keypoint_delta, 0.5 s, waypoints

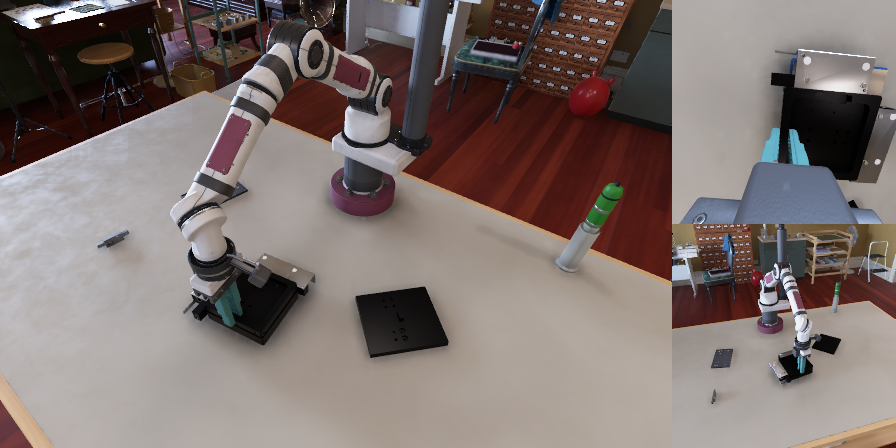R -179 595 394, 1 100 2, 46 -2 89, 11. Camera 652, 1 68 73, 100 -1 0

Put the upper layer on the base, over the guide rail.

R500507499505500511495500491
